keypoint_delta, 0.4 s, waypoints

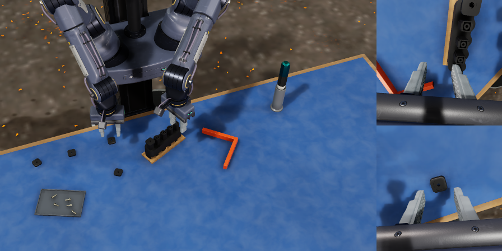R -255 1427 1144, 0 100 0, -100 0 -5, 44. L -17 1340 1110, 1 100 1, -70 0 71, 38. Base. Camera 1469, 1 77 64, 100 -1 0

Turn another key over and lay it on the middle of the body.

R501529494497499513501499488 L500500500500500500500500500 B500500500
